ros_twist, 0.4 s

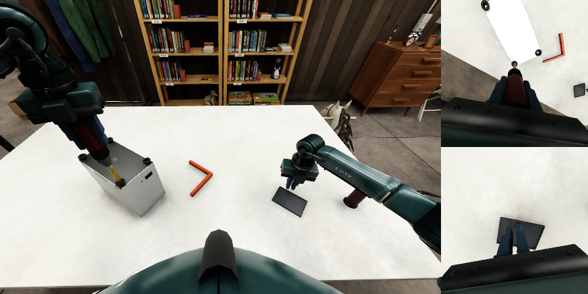R 486 -274 49, 0 0 -100, -22 -98 0, 9. L 402 285 354, 0 0 -100, 33 -94 -1, 34. Base. Camera 112 -1 607, 73 -1 -69, -1 -100 0

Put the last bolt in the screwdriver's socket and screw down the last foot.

right_twist: {linear: {x: 0.000, y: 0.000, z: 0.000}, angular: {x: 0.00, y: 0.00, z: 0.00}}
right_gripper: {position: 0.009}
left_twist: {linear: {x: 0.001, y: -0.001, z: 0.071}, angular: {x: 0.00, y: 0.00, z: 0.00}}
left_gripper: {position: 0.000}
cmd_vel: {linear: {x: 0.000, y: 0.000}, angular: {z: 0.000}}
